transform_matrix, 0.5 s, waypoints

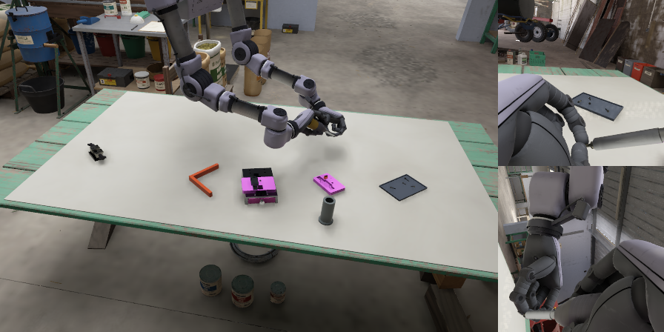R 540 -3 169, 70 54 -47, -20 78 60, 18, tips 15 29 125, 22 63 126, 5 61 125, -12 55 122, -30 57 109. L 589 78 98, 34 -66 -66, -94 -26 -23, 0, tips 15 -41 108, 21 -52 110, 5 -45 65, -12 -42 58, -28 -39 52. Base. Camera 801 -1189 827, -34 74 -58, 90 43 1
right matrix: -0.685 -0.195 0.702 0.540 0.329 0.777 0.537 -0.003 -0.650 0.599 -0.468 0.169; gripper: 0.018; thumb: 0.015 0.029 0.125; index: 0.022 0.063 0.126; middle: 0.005 0.061 0.125; ring: -0.012 0.055 0.122; little: -0.030 0.057 0.109
left matrix: 0.020 -0.940 0.341 0.589 -0.702 -0.256 -0.665 0.078 0.712 -0.226 -0.665 0.098; gripper: 0.000; thumb: 0.015 -0.041 0.108; index: 0.021 -0.052 0.110; middle: 0.005 -0.045 0.065; ring: -0.012 -0.042 0.058; little: -0.028 -0.039 0.052
base: 0.000 0.000 0.000

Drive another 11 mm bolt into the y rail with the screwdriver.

right matrix: -0.683 -0.190 0.705 0.541 0.332 0.780 0.531 -0.002 -0.651 0.597 -0.470 0.170; gripper: 0.004; thumb: 0.020 0.068 0.107; index: 0.020 0.036 0.114; middle: 0.004 0.051 0.121; ring: -0.012 0.056 0.122
left matrix: 0.020 -0.940 0.340 0.588 -0.702 -0.256 -0.665 0.076 0.712 -0.225 -0.665 0.100; thumb: 0.016 -0.043 0.107; index: 0.021 -0.051 0.109; middle: 0.005 -0.044 0.066; ring: -0.012 -0.042 0.059; little: -0.028 -0.039 0.054
base: -0.001 0.000 0.001
